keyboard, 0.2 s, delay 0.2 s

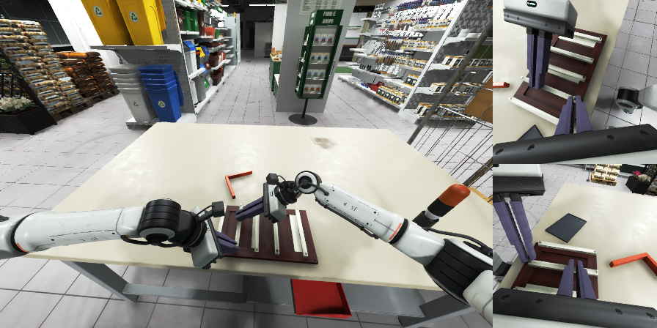R -21 492 342, -75 66 5, 6 0 100, 7. L -40 490 233, 45 87 22, 43 0 -90, 6. Base. Head 4 38. Camera 530, 0 61 79, 100 0 0

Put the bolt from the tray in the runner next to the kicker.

L> a2 f2 s2 i2 l3 x6
